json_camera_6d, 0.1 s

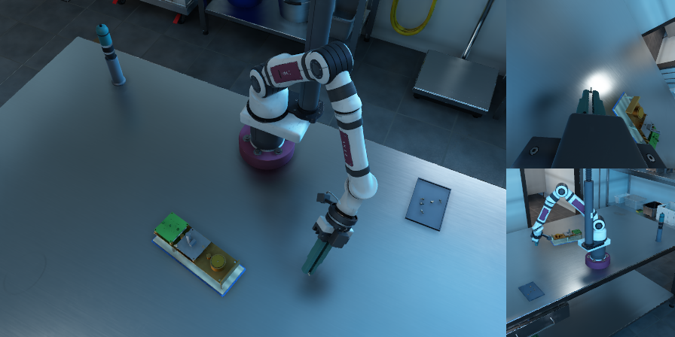R 134 239 1109, -42 83 37, -86 -24 -45, 6. Camera 1128, 0 -58 -82
{"arm": {"position": [0.134, 0.239, 1.109], "rotation": [0.286, 0.508, -0.812, -0.860, -0.237, -0.451], "gripper": 0.006}}

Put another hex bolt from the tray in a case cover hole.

{"arm": {"position": [0.078, 0.232, 1.108], "rotation": [0.473, 0.600, -0.645, -0.690, -0.203, -0.695], "gripper": 0.000}}
